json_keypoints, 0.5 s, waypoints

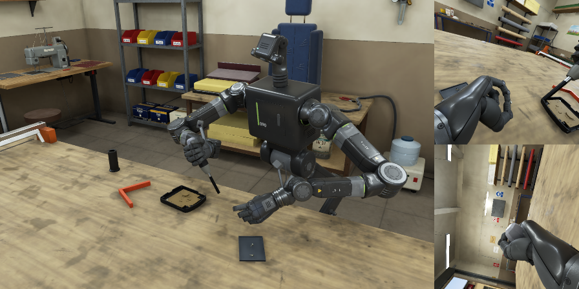R 553 79 275, 28 82 49, 96 -25 -13, 0, tips 36 65 102, 20 37 70, 5 35 70, -9 30 67, -21 29 65. L 509 200 61, 25 -80 -55, -97 -23 -11, 0, tips 18 -40 106, 23 -50 108, 6 -45 63, -10 -43 56, -22 -42 51. Base. Camera 1239 922 734, -62 -69 -39, -74 67 -2
{"right": {"points": [519.2, -19.7, 215.9, 543.2, 81.6, 276.4, 562.4, 76.7, 273.7], "thumb": [35.7, 65.1, 102.1], "index": [19.9, 36.9, 69.6], "middle": [5.5, 35.3, 69.7], "ring": [-8.9, 30.4, 66.5], "little": [-20.7, 28.7, 65.2]}, "left": {"points": [478.4, 296.0, 126.6, 498.9, 198.0, 59.6, 518.3, 202.6, 61.8], "thumb": [18.5, -39.7, 106.3], "index": [22.9, -50.3, 108.1], "middle": [6.1, -44.7, 63.0], "ring": [-9.9, -42.9, 56.1], "little": [-21.6, -41.8, 51.2]}, "base": [0.0, 0.0, 0.000]}

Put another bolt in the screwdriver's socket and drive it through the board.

{"right": {"points": [527.8, -117.3, 241.1, 541.0, -3.3, 277.4, 560.6, -6.7, 275.7], "thumb": [33.7, 71.5, 98.3], "index": [21.7, 45.0, 54.6], "middle": [4.5, 42.3, 55.8], "ring": [-10.1, 41.9, 49.3], "little": [-22.7, 40.9, 46.6]}, "left": {"points": [488.8, 267.2, 136.5, 491.5, 185.6, 48.1, 511.4, 186.8, 49.8], "thumb": [20.0, -45.4, 103.5], "index": [20.6, -44.1, 103.5], "middle": [6.1, -44.2, 63.4], "ring": [-10.0, -43.1, 55.7], "little": [-21.2, -41.6, 51.6]}, "base": [0.0, -0.1, 0.000]}
